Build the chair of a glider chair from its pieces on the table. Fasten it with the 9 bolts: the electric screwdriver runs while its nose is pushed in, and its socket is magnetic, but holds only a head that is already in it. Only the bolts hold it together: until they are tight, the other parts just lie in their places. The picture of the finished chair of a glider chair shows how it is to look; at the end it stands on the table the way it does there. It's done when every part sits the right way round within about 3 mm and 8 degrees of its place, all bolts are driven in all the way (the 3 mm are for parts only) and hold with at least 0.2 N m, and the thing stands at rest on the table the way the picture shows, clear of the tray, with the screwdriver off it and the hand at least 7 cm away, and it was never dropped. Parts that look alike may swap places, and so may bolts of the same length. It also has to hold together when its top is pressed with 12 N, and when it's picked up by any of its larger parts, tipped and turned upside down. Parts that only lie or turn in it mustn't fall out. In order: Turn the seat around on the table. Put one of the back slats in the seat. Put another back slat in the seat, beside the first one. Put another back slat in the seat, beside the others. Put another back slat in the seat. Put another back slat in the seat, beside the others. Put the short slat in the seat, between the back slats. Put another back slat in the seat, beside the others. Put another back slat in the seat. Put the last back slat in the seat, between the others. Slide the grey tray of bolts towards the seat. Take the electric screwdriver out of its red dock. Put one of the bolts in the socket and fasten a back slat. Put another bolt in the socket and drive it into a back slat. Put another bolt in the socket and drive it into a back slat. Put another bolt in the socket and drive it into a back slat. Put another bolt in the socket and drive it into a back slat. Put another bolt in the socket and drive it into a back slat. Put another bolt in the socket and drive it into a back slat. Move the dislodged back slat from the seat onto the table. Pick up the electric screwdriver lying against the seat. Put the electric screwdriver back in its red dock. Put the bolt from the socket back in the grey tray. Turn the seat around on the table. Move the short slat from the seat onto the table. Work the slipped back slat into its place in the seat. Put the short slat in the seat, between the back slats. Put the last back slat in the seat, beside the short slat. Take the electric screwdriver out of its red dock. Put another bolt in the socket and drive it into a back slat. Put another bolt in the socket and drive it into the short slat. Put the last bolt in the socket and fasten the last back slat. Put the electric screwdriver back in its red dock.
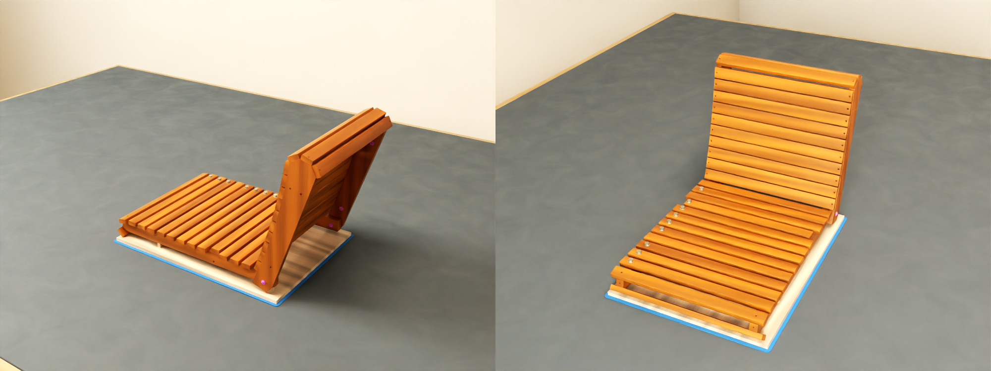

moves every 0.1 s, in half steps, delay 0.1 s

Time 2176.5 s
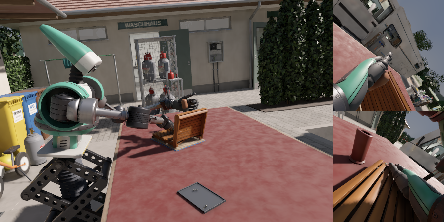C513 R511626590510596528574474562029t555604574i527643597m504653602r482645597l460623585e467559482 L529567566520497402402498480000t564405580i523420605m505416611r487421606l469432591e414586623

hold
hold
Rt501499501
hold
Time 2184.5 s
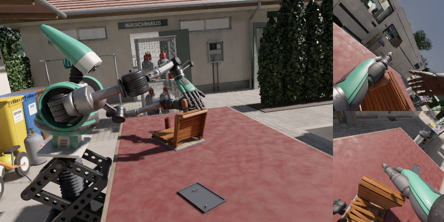C513 R529560539503596529553523418042t575581590i525632609m504643612r483640602l461622587e470522474 L529567566520497402402498480000t564405580i523420605m505416611r487421606l469432591e414586623

Rt447436516i498485507m500476506r503478511l508488510
Rt461464501m500490502r501487505l505493505
Rl502496503
Rt493495498
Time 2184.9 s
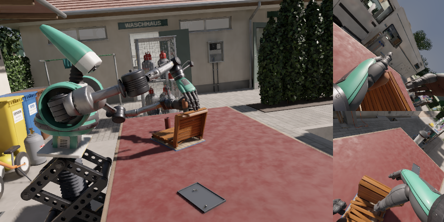C513 R529560539503596529553523418096t523493624i521604625m505608625r487610620l470607600e470522474 L529567566520497402402498480000t564405580i523420605m505416611r487421606l469432591e414586623

hold
Rt498499500l501498501
hold
hold
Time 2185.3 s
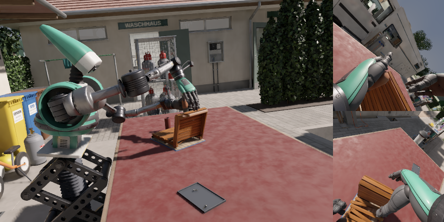C513 R529560539503596529553523418096t515487623i521603625m505607626r487608621l472605602e470522474 L529567566520497402402498480000t564405580i523420605m505416611r487421606l469432591e414586623

hold
Rl500499501
hold
Rl501500500
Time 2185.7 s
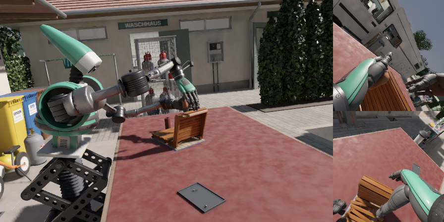C513 R529560539503596529553523418096t515487623i521603625m505607626r487608621l472604602e470522474 L529567566520497402402498480000t564405580i523420605m505416611r487421606l469432591e414586623

Rl500501500
hold
hold
hold
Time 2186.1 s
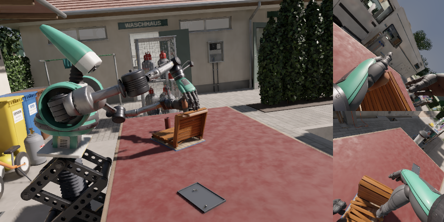C513 R529560539503596529553523418096t515487623i521603625m505607626r487608621l472604602e470522474 L529567566520497402402498480000t564405580i523420605m505416611r487421606l469432591e414586623

hold
hold
hold
hold
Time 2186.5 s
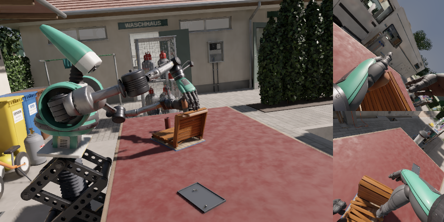C513 R529560539503596529553523418096t515487623i521603625m505607626r487608621l472605602e470522474 L529567566520497402402498480000t564405580i523420605m505416611r487421606l469432591e414586623

hold
hold
hold
hold
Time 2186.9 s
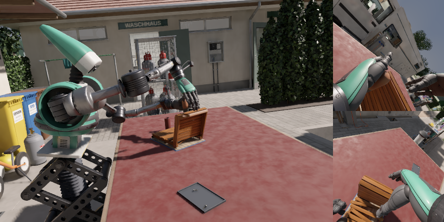C513 R529560539503596529553523418096t515487623i521603625m505607626r487608621l472605602e470522474 L529567566520497402402498480000t564405580i523420605m505416611r487421606l469432591e414586623

hold
hold
hold
hold
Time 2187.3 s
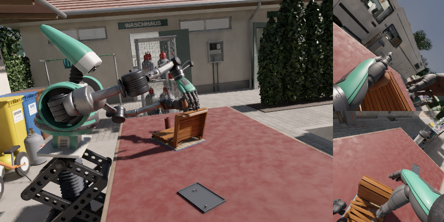C513 R529560539503596529553523418096t515487623i521603625m505607626r487608621l472605602e470522474 L529567566520497402402498480000t564405580i523420605m505416611r487421606l469432591e414586623

hold
hold
hold
hold
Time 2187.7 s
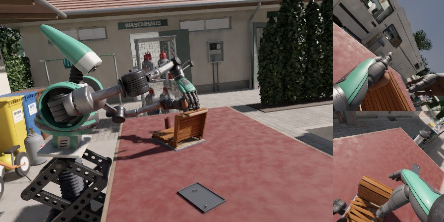C513 R529560539503596529553523418096t515487623i521603625m505607626r487608621l472605602e470522474 L529567566520497402402498480000t564405580i523420605m505416611r487421606l469432591e414586623

hold
hold
hold
hold
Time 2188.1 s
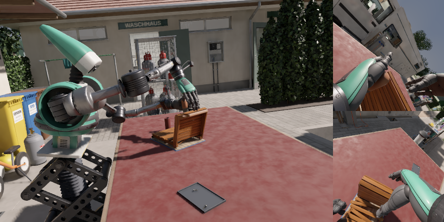C513 R529560539503596529553523418096t515487623i521603625m505607626r487608621l472605602e470522474 L529567566520497402402498480000t564405580i523420605m505416611r487421606l469432591e414586623

hold
hold
hold
hold
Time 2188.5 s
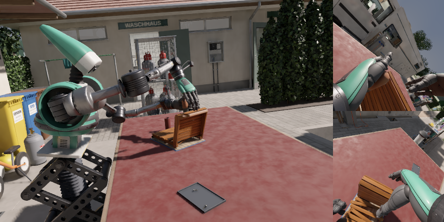C513 R529560539503596529553523418096t515487623i521603625m505607626r487608621l472605602e470522474 L529567566520497402402498480000t564405580i523420605m505416611r487421606l469432591e414586623

hold
hold
hold
hold
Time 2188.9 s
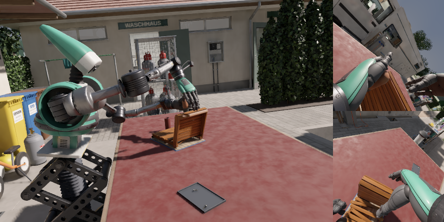C513 R529560539503596529553523418096t515487623i521603625m505607626r487608621l472605602e470522474 L529567566520497402402498480000t564405580i523420605m505416611r487421606l469432591e414586623

hold
hold
hold
hold
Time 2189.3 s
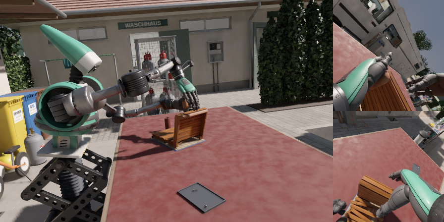C513 R529560539503596529553523418096t515487623i521603625m505607626r487608621l472605602e470522474 L529567566520497402402498480000t564405580i523420605m505416611r487421606l469432591e414586623

hold
hold
hold
hold
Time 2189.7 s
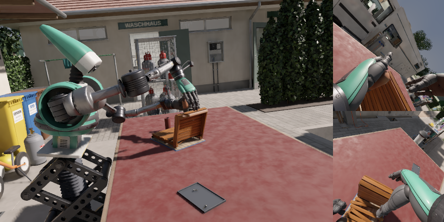C513 R529560539503596529553523418096t515487623i521603625m505607626r487608621l472605602e470522474 L529567566520497402402498480000t564405580i523420605m505416611r487421606l469432591e414586623

hold
hold
hold
hold
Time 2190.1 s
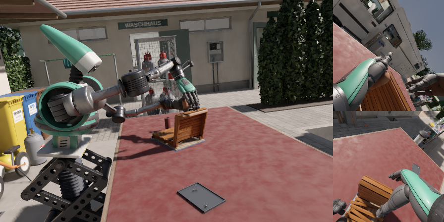C513 R529560539503596529553523418096t515487623i521603625m505607626r487608621l472605602e470522474 L529567566520497402402498480000t564405580i523420605m505416611r487421606l469432591e414586623

hold
hold
hold
hold
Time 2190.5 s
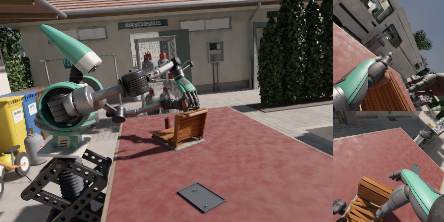C513 R529560539503596529553523418096t515487623i521603625m505607626r487608621l472605602e470522474 L529567566520497402402498480000t564405580i523420605m505416611r487421606l469432591e414586623

hold
hold
hold
hold
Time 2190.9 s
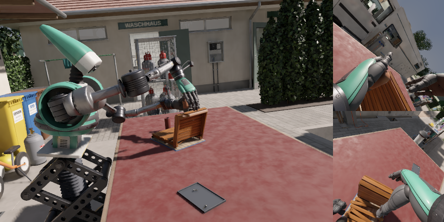C513 R529560539503596529553523418096t515487623i521603625m505607626r487608621l472605602e470522474 L529567566520497402402498480000t564405580i523420605m505416611r487421606l469432591e414586623

hold
hold
hold
hold
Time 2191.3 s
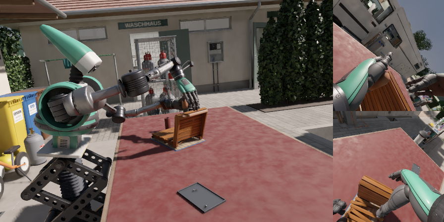C513 R529560539503596529553523418096t515487623i521603625m505607626r487608621l472605602e470522474 L529567566520497402402498480000t564405580i523420605m505416611r487421606l469432591e414586623

hold
hold
hold
hold
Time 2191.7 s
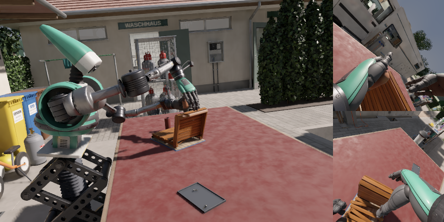C513 R529560539503596529553523418096t515487623i521603625m505607626r487608621l472605602e470522474 L529567566520497402402498480000t564405580i523420605m505416611r487421606l469432591e414586623

hold
hold
hold
hold
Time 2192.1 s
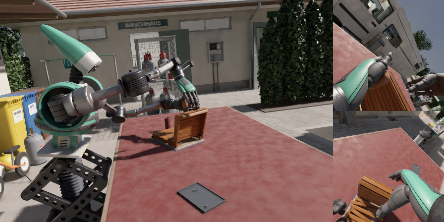C513 R529560539503596529553523418096t515487623i521603625m505607626r487608621l472605602e470522474 L529567566520497402402498480000t564405580i523420605m505416611r487421606l469432591e414586623

R499504502 L502498501
R500518507 L505498508
R500532514498500499500 L507498514
R501542517 L506500523
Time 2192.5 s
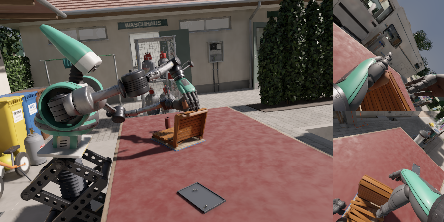C513 R529562539503596529553523418096t515487623i521603625m505607626r487608621l472605602e470523474 L529567566520497402402498480000t564405580i523420605m505416611r487421606l469432591e414586623

R501548517 L502500533
R501548513 L499502542
R500546514 L494500549500498500500
R500542514 L490500551500496500500
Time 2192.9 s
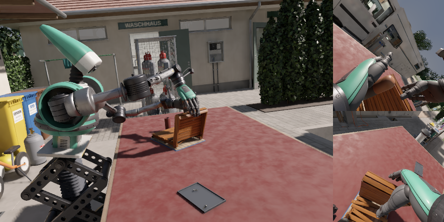C513 R529571543503596528553522418096t515487623i521603625m505607626r487608621l472605602e471527477 L530567573520497402402498480000t564405580i523420605m505416611r487421606l469432591e414586623

R500538512 L488500552501494498500
R500528507 L481506547501492498500
R499520504 L475508541503490499500
R498512503 L471512534503488499500
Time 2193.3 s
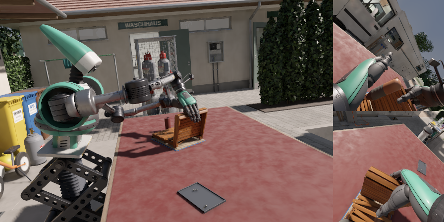C513 R530579545503596528553522418096t515487623i521604625m505607626r487608621l472605602e471531479 L528568583524498403403499476000t564405580i523420605m505416611r487421606l469432591e410586626

R498506503t500504501i500499500m499496499r500495500l501497502 L471510526501488498500
Rt500505501m499495499r500494500l500499500 L471512519501488498500
R499502502r500494500 L474510514501490498500e461496515
Rt500507500m500494500r500494500 L479510510503492499500
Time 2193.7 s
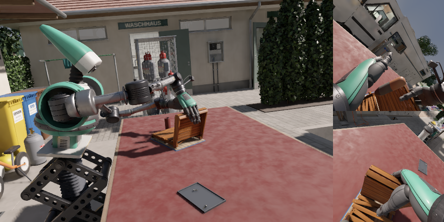C513 R530580545503596528553522418096t515491624i521602625m504603625r487603621l472604603e471532479 L523570589532499405405500468000t564405580i523420605m505416611r487421606l469432591e401587629

Rt500507500m500494500r500494500 L483506508500494500500
Rt500506500m500494500r500494500 L490502505500496500500
Rt500507500m500494500r500494500
Rt500507500m500494500r500494500
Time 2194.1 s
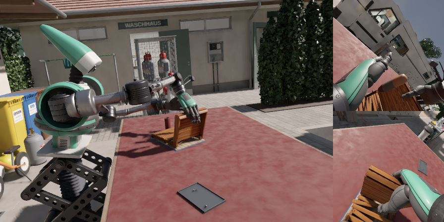C513 R530580545503596528553522418084t515499624i521601626m504596625r487595621l472602603e471532479 L519572590537500407407500463000t564405580i523420605m505416611r487421606l469432591e396586631

Rt500507500m500494500r500494501
Rt500507500m500495500r500494501
Rt500506500m500495500r500494500
Rt500506500m500495500
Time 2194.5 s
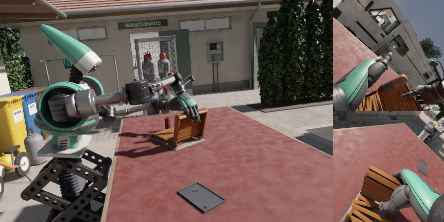C513 R530580545503596528553522418074t515507624i521601626m504589625r487589622l472602604e471532479 L520572590537500407407500463000t564405580i523420605m505416611r487421606l469432591e396586631

Rt500505500m500495500r500495500
Rt500504500m500495500r500495500
Rt500503500m500495500r500495500
Rt500503500m500495500r500495500
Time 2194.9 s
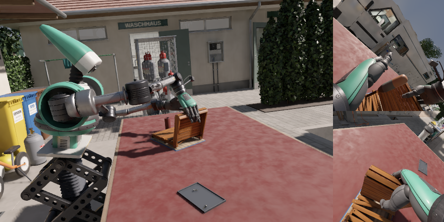C513 R530580545503596528553522418064t515513624i521601626m504583625r488583622l472602603e471532479 L520572590537500407407500463000t564405580i523420605m505416611r487421606l469432591e396586631

Rm500495500r500495500
Rt500502500m500495500r500495500
Rt500502500m500496500r500495500
Rt500502500m500496500r500495500
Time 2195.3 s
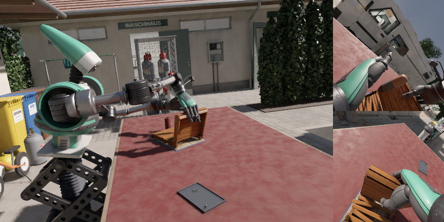C513 R530580545503596528553522418059t515516624i521601626m504577625r488577622l472602603e471532479 L520572590537500407407500463000t564405580i523420605m505416611r487421606l469432591e396586631

Rm500496500r500501500
Rt500502500m500496500l500502499
Rm500496500
Rt499502500m500496500
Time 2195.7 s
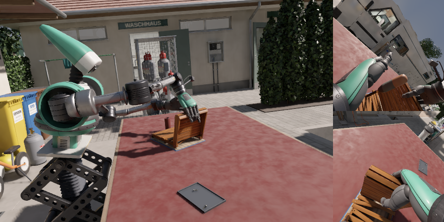C513 R530580545503596528553522418054t516518624i521601626m504572625r488576622l472602603e471532479 L520572590537500407407500463000t564405580i523420605m505416611r487421606l469432591e396586631

Rt499502500m500496500
Rm500496500
Rt500502500m500501500
hold
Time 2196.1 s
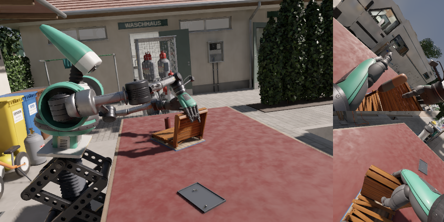C513 R530581545503596528553522418050t515520624i521601626m504568625r488577622l472604602e471532479 L520572590537500407407500463000t564405580i523420605m505416611r487421606l469432591e396586631

Lt501500501i500500501
Rt500502500 Lt509512508i500496508m500498502r500500501
Lt510542527i499488517m500494506r500496505l500497504
Lt490572540i498479517m500488510r501485513l501487512
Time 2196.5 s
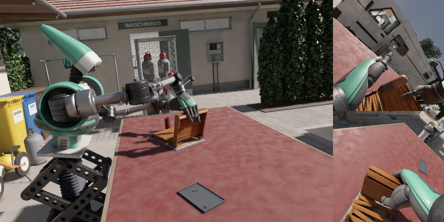C513 R530581545503596528553522418050t515521624i521602626m504570625r488577622l472604602e471532479 L520572590537500407407500463000t567407582i523419607m505416612r487421606l469432591e396586631

Rt500501500 Lt451590536i498480510m499482511r501480513l502471512
Rt500501500 Lt443569519i499489503m499487507r501478509l503471507
Lt461540503i500497500l502478499
Rt500501500 Lt486517497m500496501r500493501l502492498
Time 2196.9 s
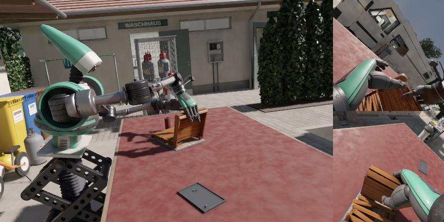C513 R530580545503596528553522418048t515523624i521602625m504570625r488577622l472604602e471532479 L520572590537500407407500463085t535496626i521394624m504397624r487400620l470404604e396586631

Lt493507498
Rt500501500
Rt500504499i500498501m500498500r500505500
Rt502519495i500490503m500494499r500504500l500499501
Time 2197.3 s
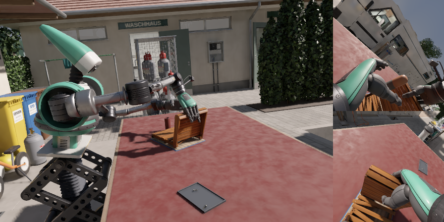C513 R530580545503596528553522418048t515524624i521602625m504570625r488577622l472604602e471532479 L520572590537500407407500463096t517512623i521395624m504393625r487393621l472396602e396586631

Rt503533487i500480503m500490497l500498501
Rt504535483i499476503m501489496r500498500
Rt503525487r500496500
Rt503525487i499479499m500492498r500494499
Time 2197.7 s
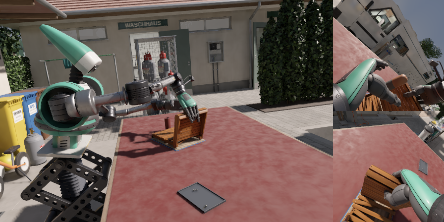C513 R530580545503596528553522418021t516541619i521592628m504562623r488581622l472603603e471532479 L520572590537500407407500463096t516513623i521395624m504393625r487393621l472396602e396586631

Rm500494499r500494499
Rt504527486m500493499r500494499
Rt504528485i500488499m500491498
Rt504530484m500489497r500496500
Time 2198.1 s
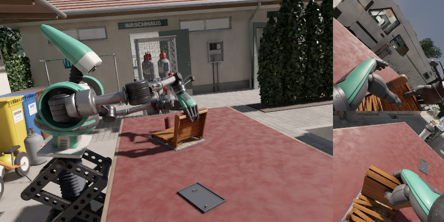C513 R530580545502596529553524419014t516542620i520582627m504560623r488574621l472603603e471532479 L520572590537500407407500463096t516513623i521395624m504393625r487393621l472396602e396586631

Rt504530483i500489499m501487496r500496500
Rt504531483i500484498m501486496r500496500
Rt505532481i500484497m501485496r500496500
Rt505533481i500486498m500486496
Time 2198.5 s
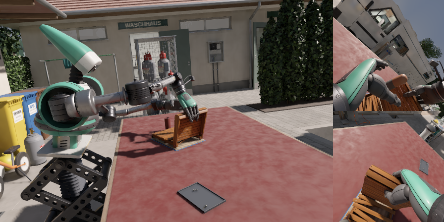C513 R530580545502595530553524419012t516542621i520579626m504559623r488570621l472603603e471532478 L520572590537500407407500463096t516513623i521395624m504393625r487393621l472396602e396586631

Rt505535479m500485495r500496500
Ri500490498r500496500
Rt505536479m501485495
Ri500490498m502485495r500496499
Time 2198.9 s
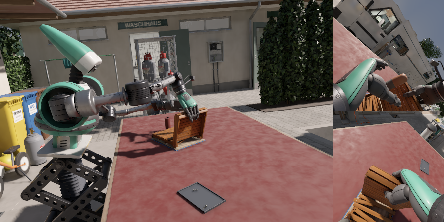C513 R530580545502595531554525420009t516541622i520573624m503557624r488566621l472603603e471532477 L520572590537500407407500463096t516513623i521395624m504393625r487393621l472396602e396586631

Rt506538478i500490499m502484495r500495499
Ri500492499
Rm501485494r500498500
Rt506540476i500493499r500497500
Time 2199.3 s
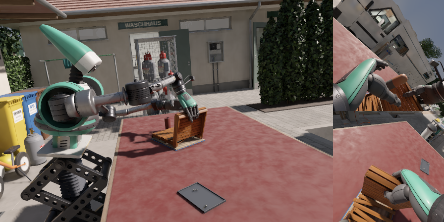C513 R529580545501595531554525420010t516539623i520571624m503558625r488563620l472603603e471532478 L520572590537500407407500463096t516513623i521395624m504393625r487393621l472396602e396586631

Ri500491498m502485494
Ri500490498r501496499
Rt505540476m502485494r501496499 L500500500
Ri500492499
